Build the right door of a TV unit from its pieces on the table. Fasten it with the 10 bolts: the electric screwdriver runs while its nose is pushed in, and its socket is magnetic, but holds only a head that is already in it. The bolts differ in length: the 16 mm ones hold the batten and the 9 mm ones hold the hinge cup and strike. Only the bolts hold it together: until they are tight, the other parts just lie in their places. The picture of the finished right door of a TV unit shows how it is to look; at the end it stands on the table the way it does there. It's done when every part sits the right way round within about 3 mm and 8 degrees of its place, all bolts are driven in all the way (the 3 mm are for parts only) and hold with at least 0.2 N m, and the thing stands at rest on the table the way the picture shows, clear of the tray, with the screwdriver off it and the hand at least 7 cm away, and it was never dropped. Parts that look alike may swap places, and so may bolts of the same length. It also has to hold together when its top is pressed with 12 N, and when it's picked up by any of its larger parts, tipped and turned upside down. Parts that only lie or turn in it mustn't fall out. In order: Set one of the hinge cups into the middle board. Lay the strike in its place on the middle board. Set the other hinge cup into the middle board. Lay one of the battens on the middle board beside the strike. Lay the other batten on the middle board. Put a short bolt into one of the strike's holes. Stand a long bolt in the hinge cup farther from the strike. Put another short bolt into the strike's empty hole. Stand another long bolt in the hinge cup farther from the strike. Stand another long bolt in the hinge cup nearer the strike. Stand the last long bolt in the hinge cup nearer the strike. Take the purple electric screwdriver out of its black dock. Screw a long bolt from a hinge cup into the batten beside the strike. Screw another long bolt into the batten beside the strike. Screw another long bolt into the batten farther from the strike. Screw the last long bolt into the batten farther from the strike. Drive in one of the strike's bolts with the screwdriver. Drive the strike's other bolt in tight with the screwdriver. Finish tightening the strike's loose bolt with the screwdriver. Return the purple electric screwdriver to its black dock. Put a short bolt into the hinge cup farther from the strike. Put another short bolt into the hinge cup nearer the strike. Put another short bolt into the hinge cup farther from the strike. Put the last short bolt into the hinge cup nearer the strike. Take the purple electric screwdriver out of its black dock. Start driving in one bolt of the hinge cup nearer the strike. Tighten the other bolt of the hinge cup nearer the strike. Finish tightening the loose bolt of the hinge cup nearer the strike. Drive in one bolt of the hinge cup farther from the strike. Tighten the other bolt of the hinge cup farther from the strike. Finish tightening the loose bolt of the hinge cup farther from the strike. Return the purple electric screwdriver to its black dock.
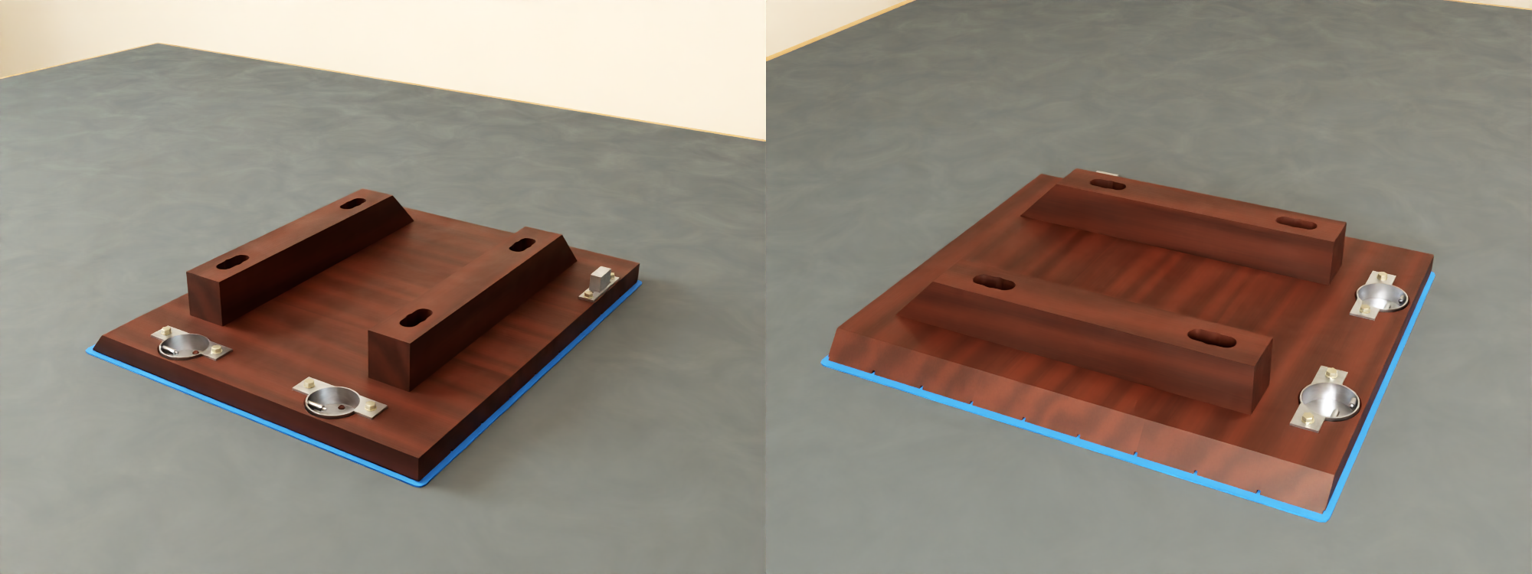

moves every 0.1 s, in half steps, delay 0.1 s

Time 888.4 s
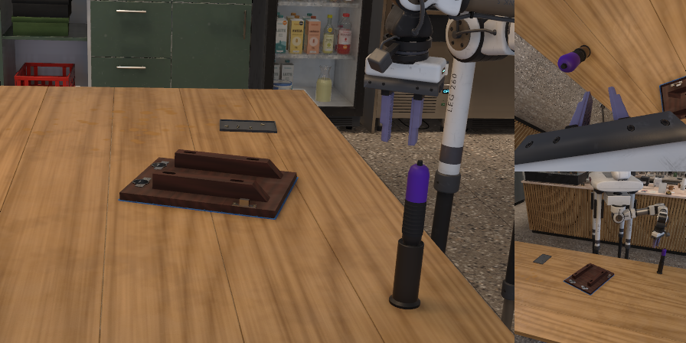C519 R557594565503600507408500539030e644545577

R478522596512504496500
R474520597512504496500
R474520599512506494500
R476522599512506494500
R478522594512504496500
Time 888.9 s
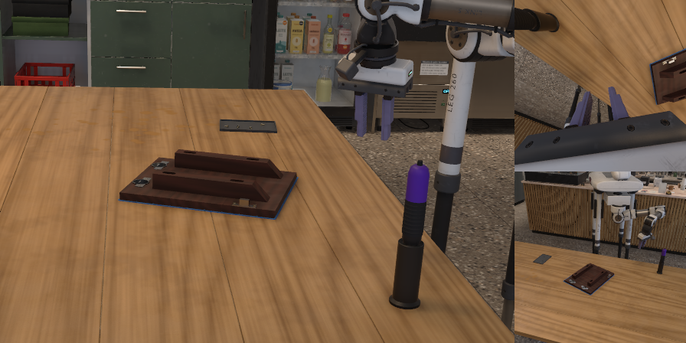C519 R551599590509598517410501543030e637547574

R478522592512504496500e456506487
R478522594512504496500
R476522601512506494500
R474522605512506494500
R474522605512504496500
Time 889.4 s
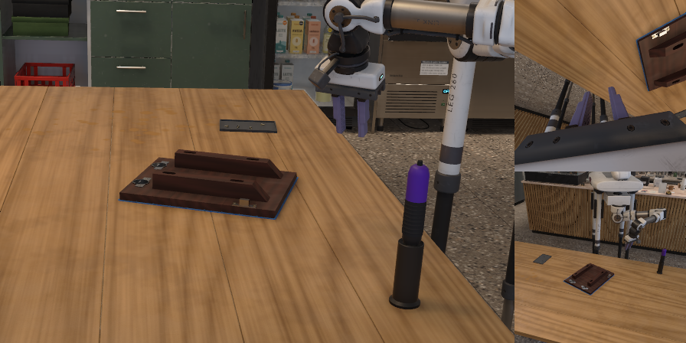C519 R546605616515595526412501548030e624549571

R474520603512504496500
R476518601512504496500e418510498
R476518601512504494500
R476520601512504494500
R476520601512506494500
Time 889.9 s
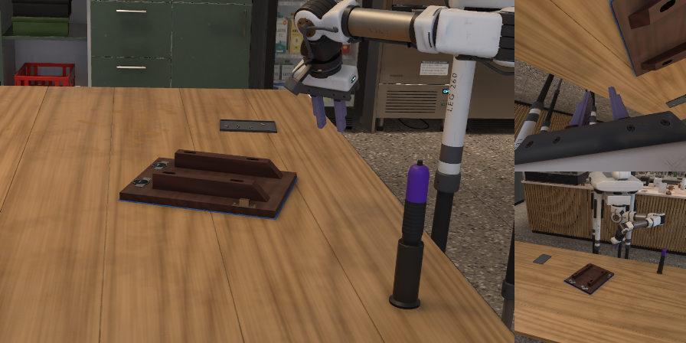C519 R539610643521591535414501551030e602552569

R474520601510506496500
R472522601510504496500
R472524601512504494500
R474528601512504494500
R474528605510504494500
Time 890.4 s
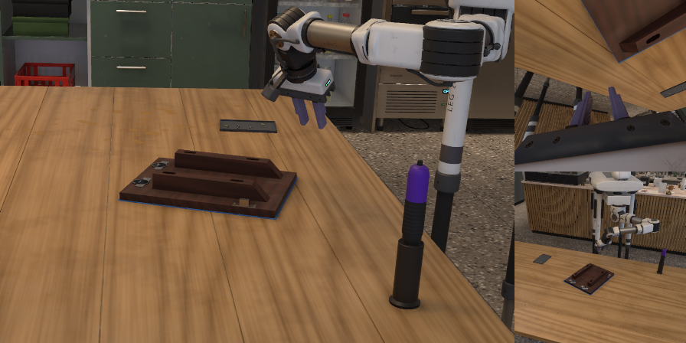C519 R533616669528586542417501555030e576559574

R474524605510504496500
R472520603512504496500
R474520599512504494500e419528558
R478522598510506494500
R480522596510504494500
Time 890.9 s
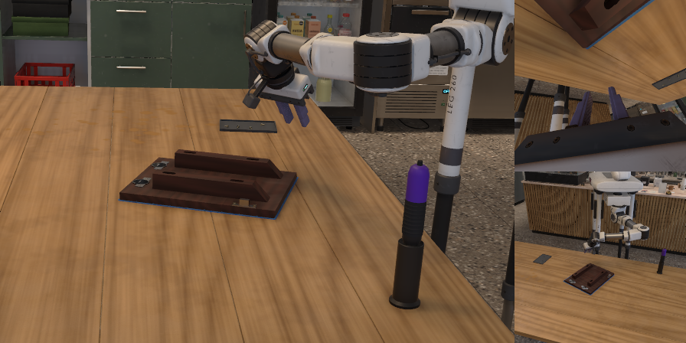C519 R526623696535580548419501559030e553568588

R480520596510504494500
R480522594510504494500
R478522594510504494500
R476522597512504494500
R474522601512504494500
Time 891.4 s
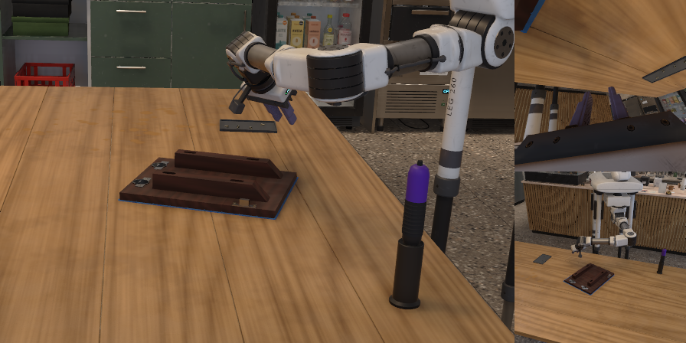C519 R521628721543574553422501562030e536577607

R472520603510504494500
R472518603510504494500
R474516601510504494500
R474516599510504494500
R472518599510504494500e484522606
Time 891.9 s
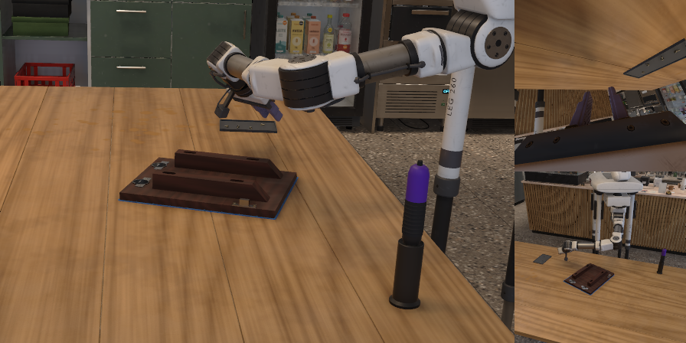C519 R515633748550566557425500566030e526587631

R470520601510504492500
R472520601510504492500
R476522599510504494500
R476516591508502496500
R480516582508502494500
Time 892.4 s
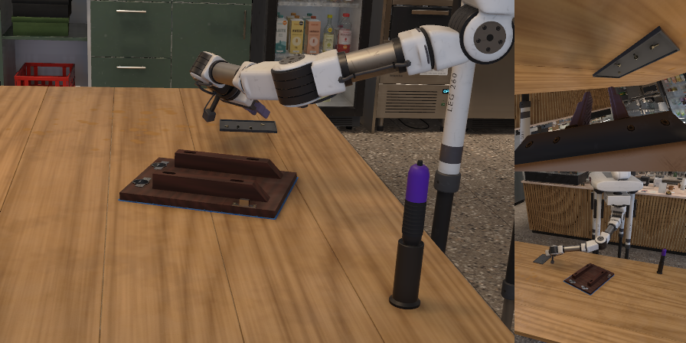C519 R508639774557557559428500569030e523592661

R481514562506502496500
R485512540504502498500
R488504520
hold
hold
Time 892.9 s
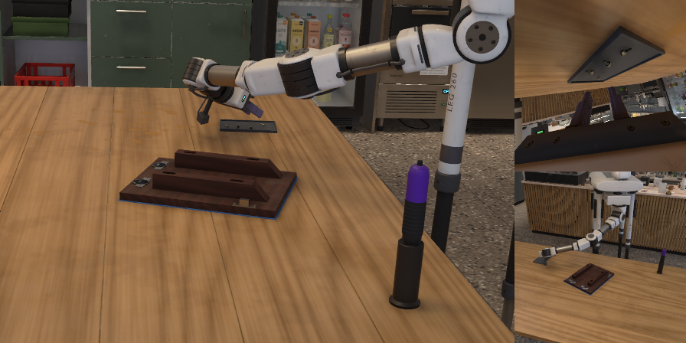C519 R505642786560553560429500571030e527593683

hold
hold
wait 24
R502504502500500500490
R508512510
R514522518500502500482
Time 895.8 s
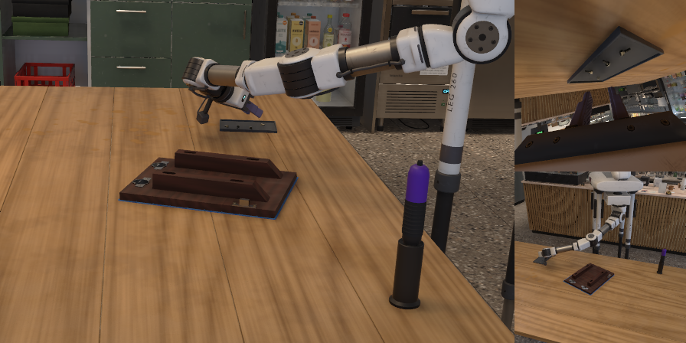C519 R505642786560553560429500570030e527593683

R520528522
R518528520
R514522516
R510514512
R508510510
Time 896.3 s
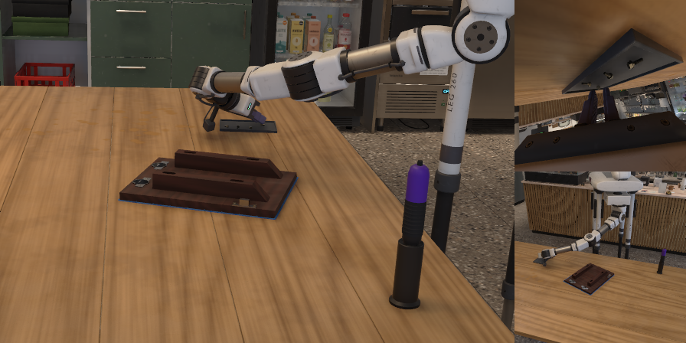C519 R509648790560553560430500571012e530595688

R506508506
hold
hold
R500500500
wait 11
R500500500500502500488
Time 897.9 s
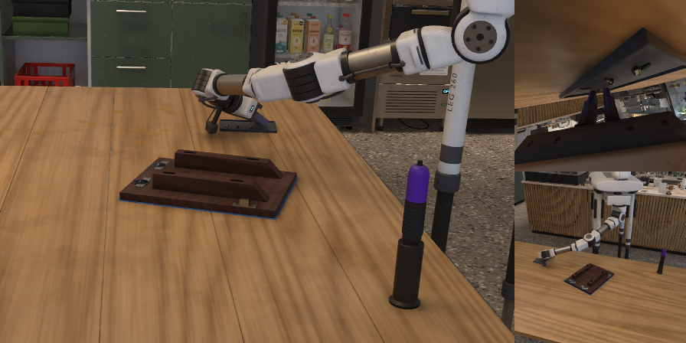C519 R510649792560553560430500571012e531596689

hold
hold
hold
hold
hold
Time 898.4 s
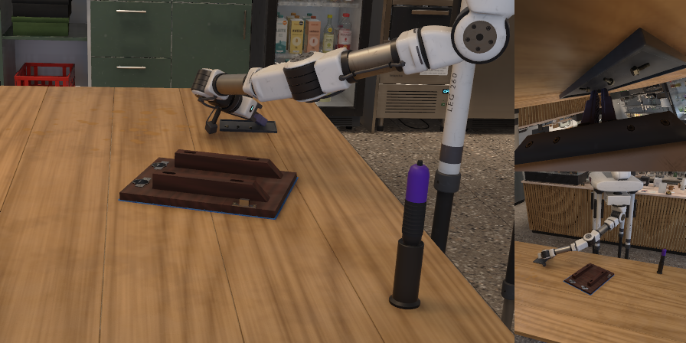C519 R510649792561553559430500572006e531596690

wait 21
R500490500
R502476500
R490468482496496504500
R475472457488492510500
R461480431482488516500
R454488413476486521500
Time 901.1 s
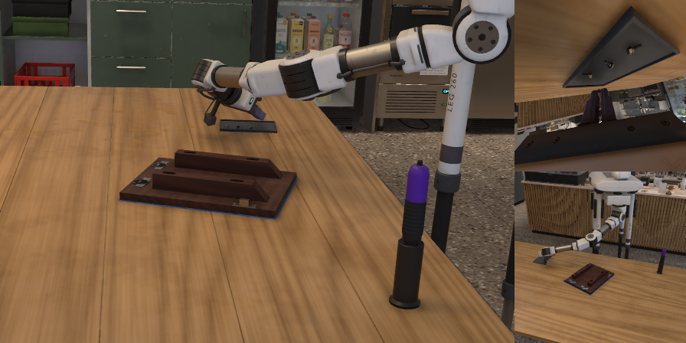C519 R508644788557557559428500570006e527593682

R448494405474484523500e472450407
R446496403472484521500
R448498405472484519500
R450496409472484519500
R450494411470486519500
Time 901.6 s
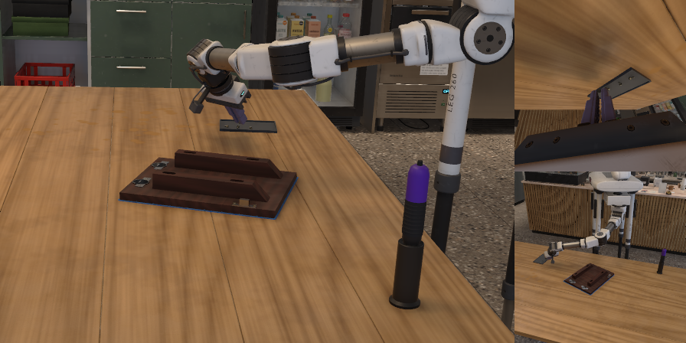C519 R495642764536579550419500559006e521581659

R446492413470486519500
R446496411470484517500
R450500407470484517500
R452498405468484515500
R452496407468484515500
